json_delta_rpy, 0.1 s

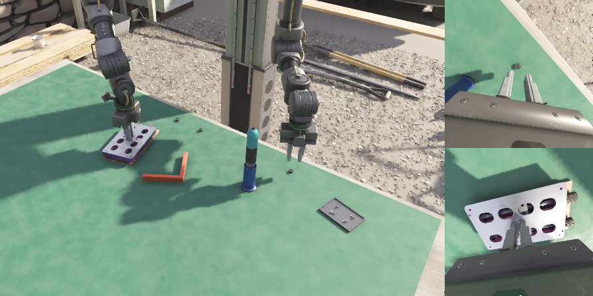R 483 -116 44, 0 0 -100, -96 -28 0, 7. L 270 417 67, 0 0 -100, -50 87 0, 24. Base. Camera 1251 795 926, -65 -43 -63, -57 82 2

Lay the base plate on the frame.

{"right": {"position": {"x": 0.0, "y": 0.0, "z": -0.5}, "grip": 0.22}}
